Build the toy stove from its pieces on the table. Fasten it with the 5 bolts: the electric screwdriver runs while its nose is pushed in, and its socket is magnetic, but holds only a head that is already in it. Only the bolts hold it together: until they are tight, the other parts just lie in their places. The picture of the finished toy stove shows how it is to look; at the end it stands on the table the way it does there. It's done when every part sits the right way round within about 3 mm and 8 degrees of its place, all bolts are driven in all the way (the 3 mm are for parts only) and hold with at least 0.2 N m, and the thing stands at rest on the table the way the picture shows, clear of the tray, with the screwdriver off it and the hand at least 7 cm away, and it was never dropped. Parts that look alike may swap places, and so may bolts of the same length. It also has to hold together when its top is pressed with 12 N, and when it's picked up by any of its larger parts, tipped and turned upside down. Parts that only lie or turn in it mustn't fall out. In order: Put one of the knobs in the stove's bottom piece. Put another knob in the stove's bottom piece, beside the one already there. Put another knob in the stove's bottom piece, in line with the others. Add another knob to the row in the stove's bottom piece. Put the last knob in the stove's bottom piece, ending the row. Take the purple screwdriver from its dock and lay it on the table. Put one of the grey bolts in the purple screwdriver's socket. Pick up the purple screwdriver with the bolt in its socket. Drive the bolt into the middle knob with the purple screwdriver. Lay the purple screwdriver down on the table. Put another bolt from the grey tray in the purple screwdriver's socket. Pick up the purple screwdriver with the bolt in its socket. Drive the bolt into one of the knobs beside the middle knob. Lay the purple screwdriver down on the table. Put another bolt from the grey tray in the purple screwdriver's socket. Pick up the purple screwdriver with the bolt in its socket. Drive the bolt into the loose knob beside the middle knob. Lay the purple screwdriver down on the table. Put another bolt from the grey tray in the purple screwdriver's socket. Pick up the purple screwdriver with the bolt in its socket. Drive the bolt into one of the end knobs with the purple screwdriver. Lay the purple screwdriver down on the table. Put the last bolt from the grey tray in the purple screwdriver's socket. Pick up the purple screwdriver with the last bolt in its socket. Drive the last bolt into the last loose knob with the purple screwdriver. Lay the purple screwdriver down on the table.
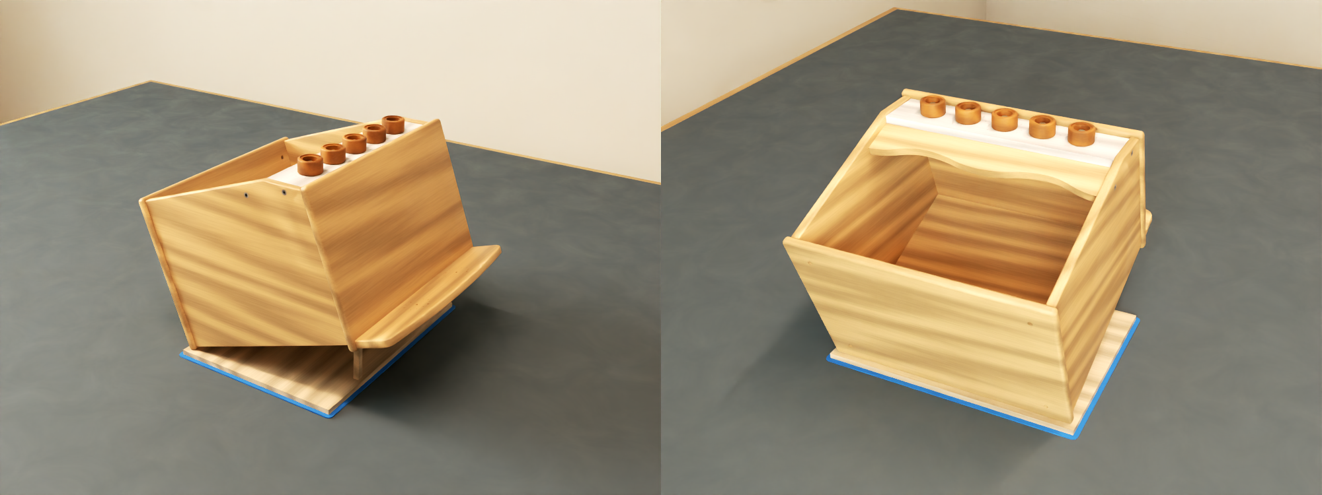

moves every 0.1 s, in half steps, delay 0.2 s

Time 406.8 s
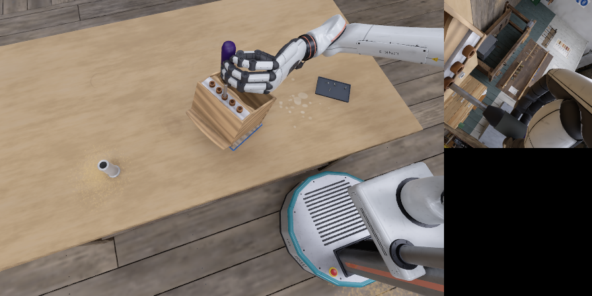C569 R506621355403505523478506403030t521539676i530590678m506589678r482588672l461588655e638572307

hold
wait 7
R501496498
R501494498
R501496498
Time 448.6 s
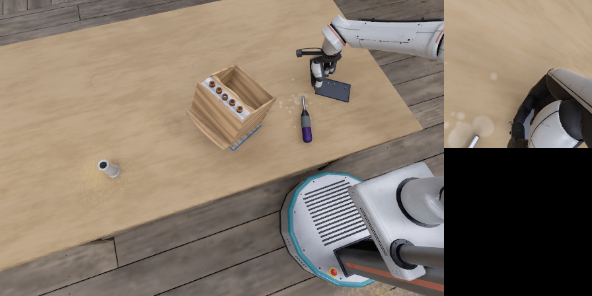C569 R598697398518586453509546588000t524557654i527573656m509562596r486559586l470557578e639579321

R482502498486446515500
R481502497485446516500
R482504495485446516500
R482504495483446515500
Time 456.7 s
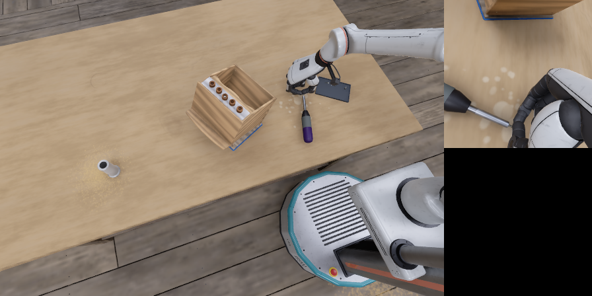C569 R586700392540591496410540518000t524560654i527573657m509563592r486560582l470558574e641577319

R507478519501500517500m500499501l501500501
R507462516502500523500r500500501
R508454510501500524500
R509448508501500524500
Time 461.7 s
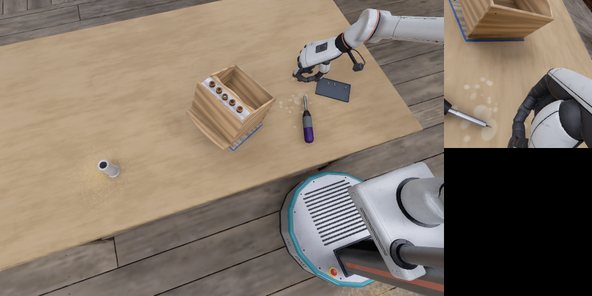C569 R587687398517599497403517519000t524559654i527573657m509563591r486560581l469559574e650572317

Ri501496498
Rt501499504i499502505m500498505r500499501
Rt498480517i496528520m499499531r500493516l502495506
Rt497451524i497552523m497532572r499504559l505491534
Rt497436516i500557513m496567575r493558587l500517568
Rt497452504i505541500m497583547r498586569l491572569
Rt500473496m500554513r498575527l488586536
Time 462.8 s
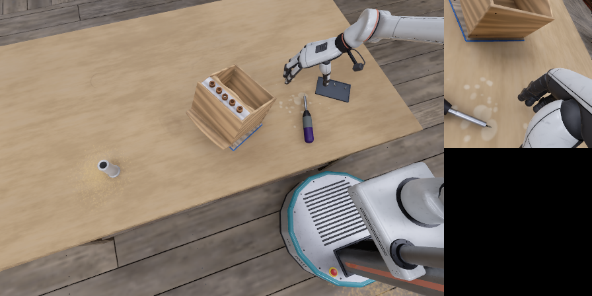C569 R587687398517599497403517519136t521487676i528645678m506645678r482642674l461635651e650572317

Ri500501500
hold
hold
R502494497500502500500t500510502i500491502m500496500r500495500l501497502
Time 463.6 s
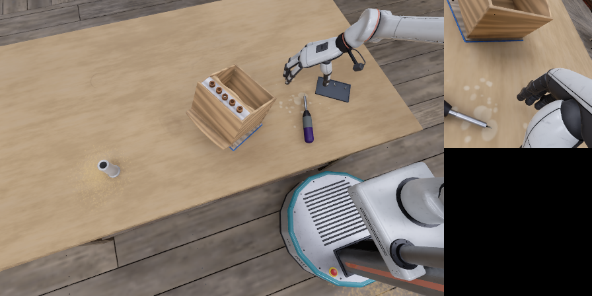C569 R587686397517598496404517521127t521494677i530640679m506644678r482644672l461643648e651571315

R501486472501548503500t500512500i500488500m500488500r500487500l500490504
R503488473502548501500t500511500i500488500m500488500r500487500l500492502
R503490476500546500500t500509500i500489500m500488500r500488500l500489501
R502492478500540500500t500509500i500488500m500488500r500488500l500487500
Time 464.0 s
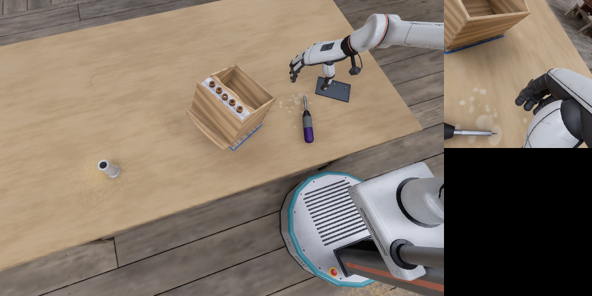C569 R587682393514599491413517546101t521507677i530628678m506630678r482628672l461631653e653566306

R501494479500534500500t500509500i500488500m500488500r500488500l500489500
R500494481500532500500t500509500i500495500m500489500r500495500l500495500
R501496484500532500500t500502500i500495500m500495500r500496500l500495500
R503496483500530500500t500502500m500497500l500496500
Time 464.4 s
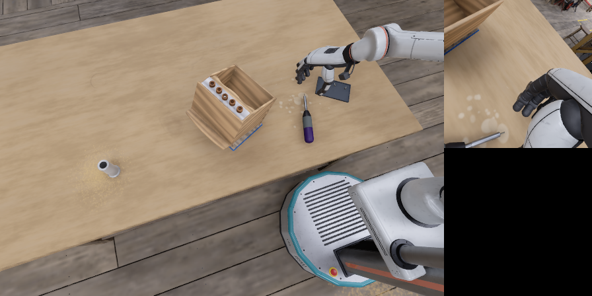C569 R587680387509599487435516574068t521522677i530610678m506612678r482610672l461614655e655563298

R502498482500530500500i500498500
R502496482500532500500t501507499i500496499m500497499
R502496482500536500500t501513498i500493499m500496499
R504498479500540500500t500501500i500501500m499500500
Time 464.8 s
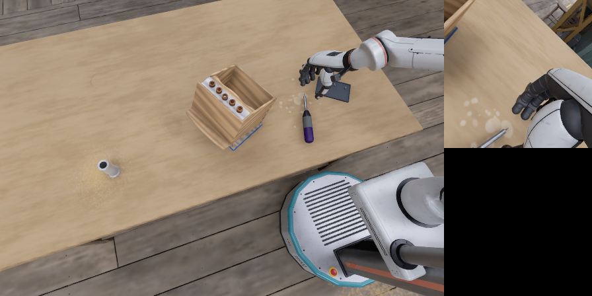C569 R587679384505599485454516587059t521526677i530606678m506606678r482606672l461609655e656562294

R503498476500542500500i500503501m500501501
R503498473500548500500
R504498472500554500500t500497500m500501500
R504500467498560499500
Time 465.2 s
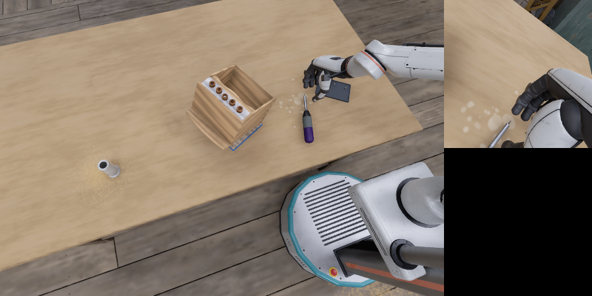C569 R587679379499599484482515597053t521530676i530604678m505604678r482606672l461609655e656562291

R504502467497562501500
R504504467497562501500
R504502467497562501500
R502502466497562501500
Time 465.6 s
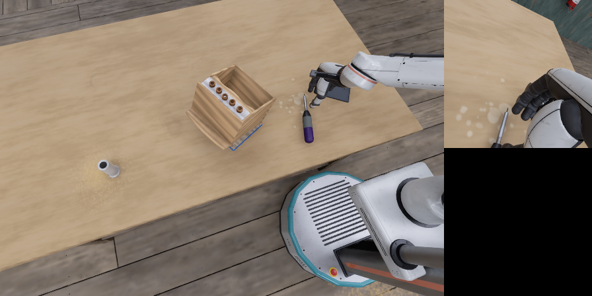C569 R587679373490599486525516596056t521528677i530605678m505605678r482606672l461609655e654562289

R504504464497562501500
R504506464497562501500
R504508464496562500500
R502508463494562501500
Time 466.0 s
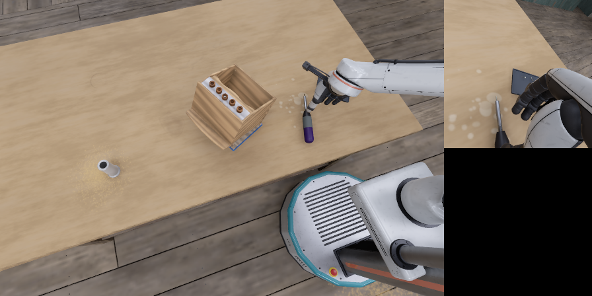C569 R587679366483598493565517574056t521527677i530605678m505605678r482606672l461609655e649563290

R502510463496564502500
R504510464496560502500
R502514466496556502500
R500514469496546502500
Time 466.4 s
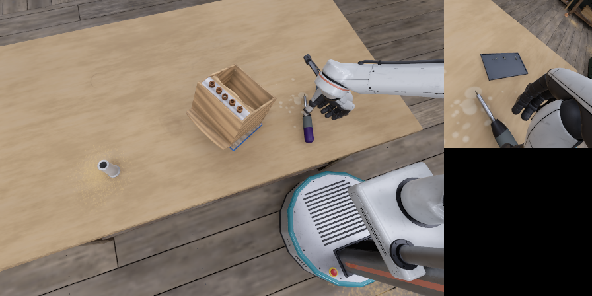C569 R587681360480598501592518536056t521527677i530605678m505605678r482606672l461609655e643565293

R502520475496532500500
R502518482497520501500
R502510489497510501500
hold
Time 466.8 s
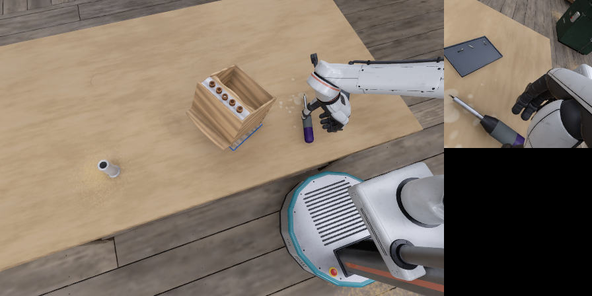C569 R588684354481598507598519502056t521527677i530605678m505605678r482606672l461609655e639567295

hold
hold
hold
hold
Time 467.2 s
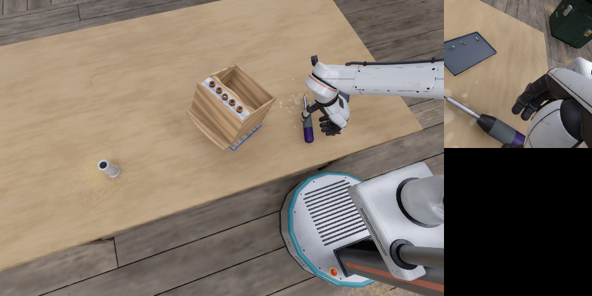C569 R588686353481598507598519497056t521527677i530605678m505605678r482606672l461609655e639568296

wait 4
R500510500
R497532501
R497546501
R501542498
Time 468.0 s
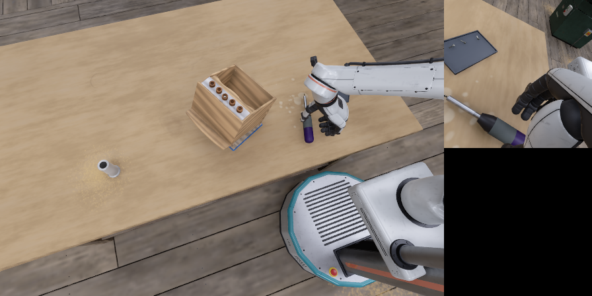C569 R587687353481598507598519498056t521527677i530605678m505605678r482606672l461609655e638568296

R503530499
R503520499
R501512498
R501506498
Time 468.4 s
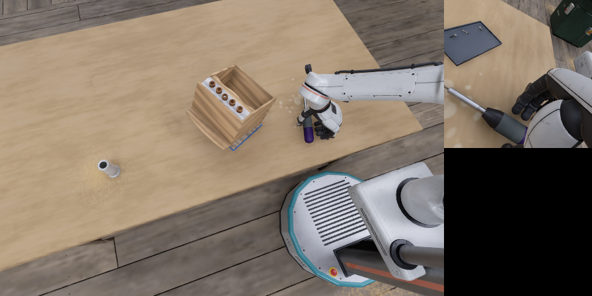C569 R587696353481598507598519498056t521527677i530605678m505605678r482606672l461609655e634571299

hold
Rt500505500i500495500m500495500r500495500l500495500
hold
Rt500505500i500495500m500495500r500495500l500495500
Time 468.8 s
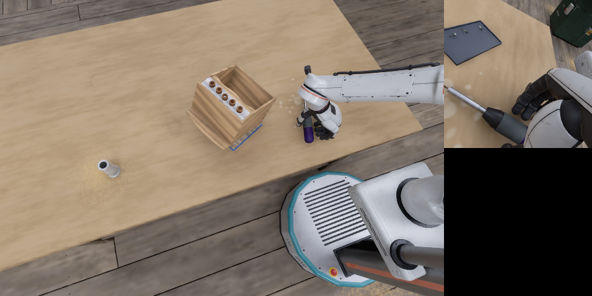C569 R587697353482598507598518497056t521528677i530604678m505605678r482606672l461609655e633571299

Rt500504500i500494500m500495500r500495500l500495500
Rt500504500i500494500r500495500l500495500
Rt500504500i500494500m500495500r500495500l500495500
Rt500504500i500494500m500495500r500495500l500495500
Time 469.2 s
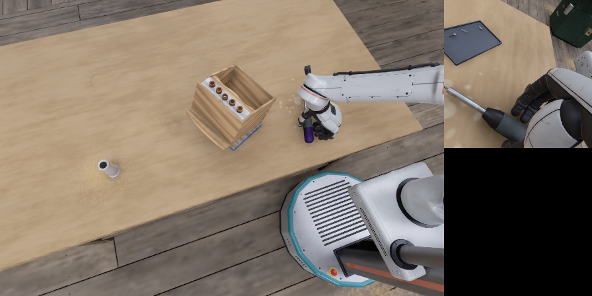C569 R587697353482598507598518497043t521534677i530599678m505598678r482598672l461601655e633571300

Rt500499500i500494500m500495500r500495500l500495500
Ri500494500m500495500r500495500l500495500
Ri500494500m500499500r500495500l501494500
Ri500494500m500501500r500495500l501494500
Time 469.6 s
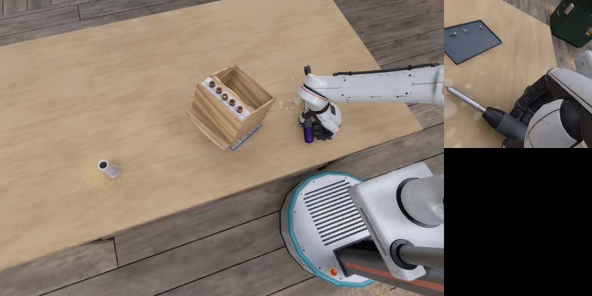C569 R587697353482598507598519497035t521536677i530593678m505592678r482592672l460595655e633571300

Rt500505499i500497499m500499500r500499500
Rt501517496i499493497m500495498r500498499l500498500
Rt502527493i499488495m501492497r501496499
Rt502528492i499485495
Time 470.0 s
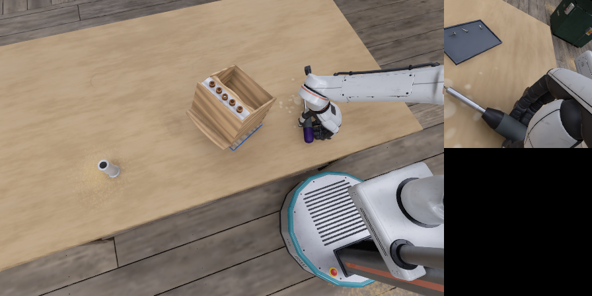C569 R587697353481598507598519498034t521535677i530589679m505592678r482589673l461589655e633571300

Rm500493498
Ri499484496m500492498r500495498
hold
Ri499484495
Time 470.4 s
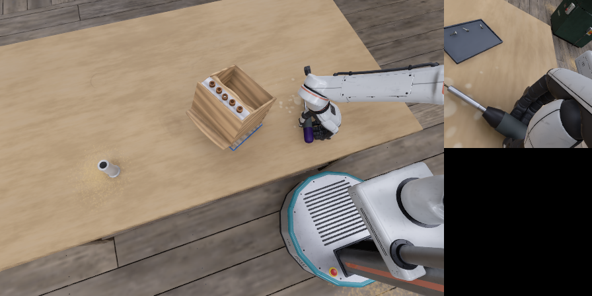C569 R587697353481598506598519498030t522538676i530590678m506590678r483590673l461588655e633571300

hold
R501498498
R501492498
R503482499r501497499
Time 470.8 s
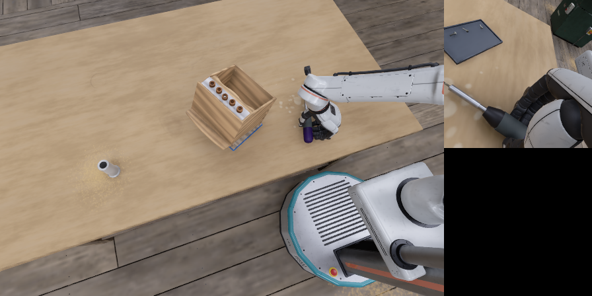C569 R587697353481598507598519498030t522538676i529589678m506589678r482588672l461588655e633571300

R502474501
R502466501
R503462499
R503470499
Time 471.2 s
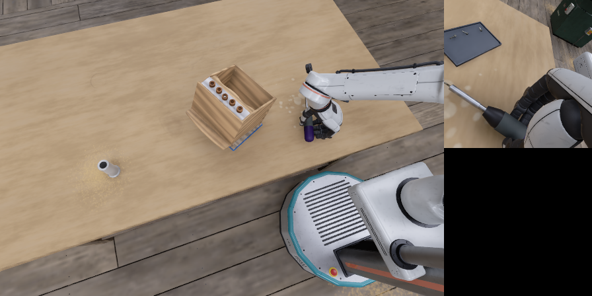C569 R587694353481598506598519498030t522538676i529589678m506589678r483588672l461588655e634570299

hold
R500494500t500527492
hold
R503496499
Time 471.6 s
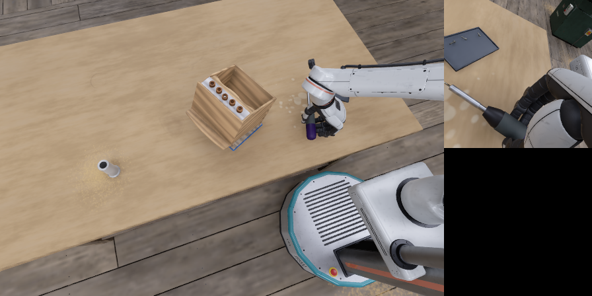C569 R587690353481598506598519497030t522538676i529589678m506589678r483588672l461588655e637569297

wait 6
Ri500485495
R500492500
R498472499m500493497
R493448500501502503500
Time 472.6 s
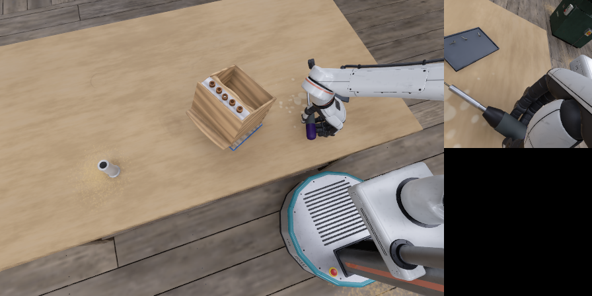C569 R587690353481598506598519498030t522538676i530589678m506589678r483588672l461588655e637569297

R480424502495506508500
R467412503490510512500t499527492
R458408507485516516500m501493497
R450412509482520522500
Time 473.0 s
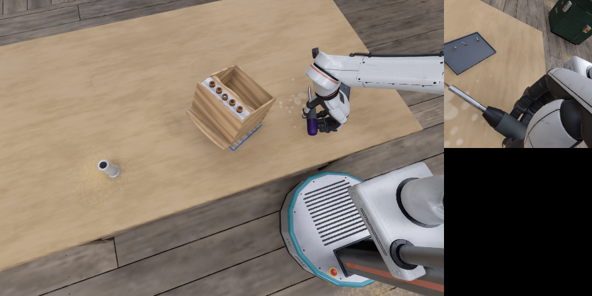C569 R583677353477597504597523494030t522538676i530589678m505589678r483588672l461588655e639567296

R445416508480522525500
R443418509476524527500r500497499
R443420509475526529500
R440422509475526532500
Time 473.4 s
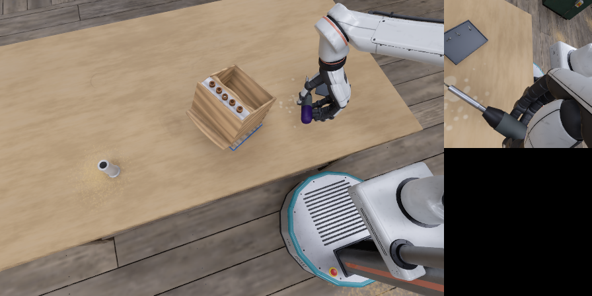C569 R572659355463593495590535475030t522538676i530589678m506589678r483589672l461588655e641567298

R438426508474528533500
R435428509474528533500
R434430508473530535500
R432430507472530537500
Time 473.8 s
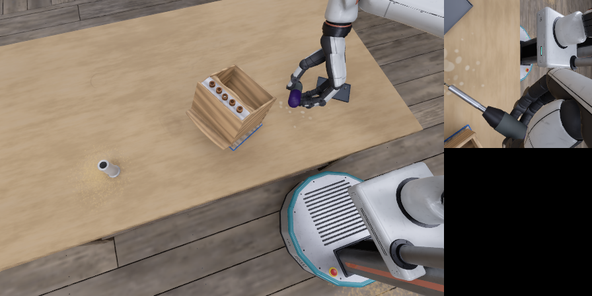C569 R558642357442581488574545450030t522538676i530589678m506589678r482589672l461588655e639570304

R432432507472532537500
R432436507471532538500
R429438505470532540500
R426440505470534540500
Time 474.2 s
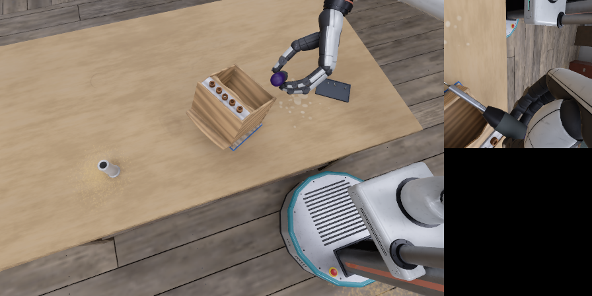C569 R542628358422562489548546425030t522538676i530589678m506589678r482589672l461588655e639573310

R422442503470536540500
R421444502469536542500
R419452501469536542500
R416460502469536542500
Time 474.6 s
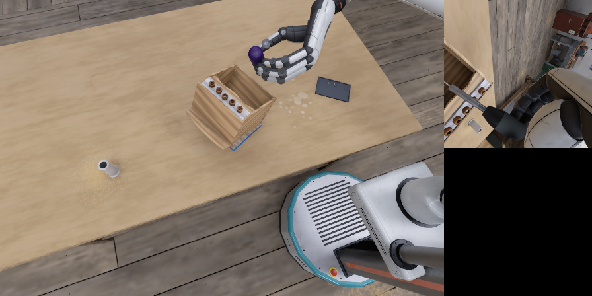C569 R527618359409541497520537409030t522538676i530589678m506589678r482589672l461588655e640573311

R422474500472532537500
R435490502476528530500
R451512502483520523500
R468530501490512515500
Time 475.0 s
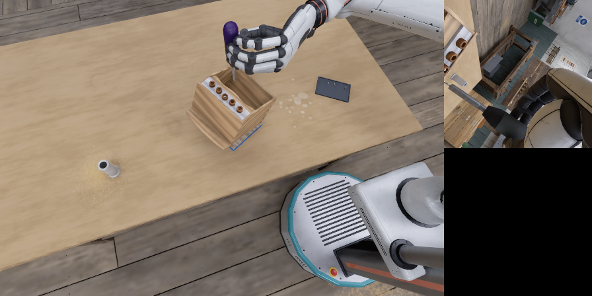C569 R507609360402514516486514402030t522538676i530589678m506589677r482588672l461588655e638573309

R486536500
R498530499
R503518499r500498500
hold
